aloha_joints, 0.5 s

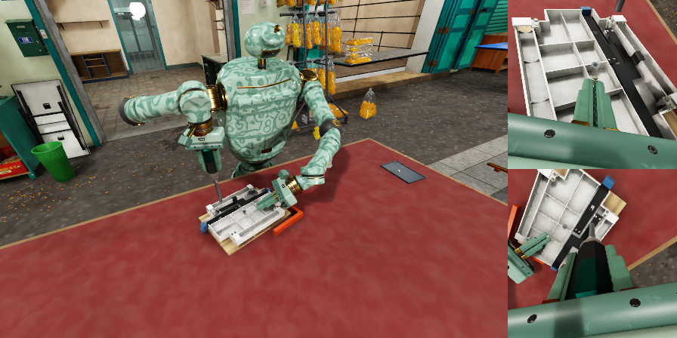R joints 122 69 -90 109 147 -124 -65, 477 -345 220, 1 7 -100, -49 -87 -6, 33. L joints 79 -5 -78 51 134 -62 124, 530 -211 44, -22 -84 -49, -97 25 0, 2. Torso joints 201. Base. Camera 1080 -452 598, -77 31 -55, 41 91 -5
[1.374, -0.093, -1.357, 0.896, 2.337, -1.077, 2.165, 0.02, 2.122, 1.200, -1.569, 1.900, 2.567, -2.171, -1.134, 0.30, 0.201, 0.000, 0.000, 0.000]

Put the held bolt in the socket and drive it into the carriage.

[1.520, 0.041, -1.425, 1.059, 2.352, -1.131, 2.343, 0.00, 1.987, 1.057, -1.409, 1.823, 2.483, -1.808, -1.246, 0.00, 0.200, 0.000, 0.000, 0.000]
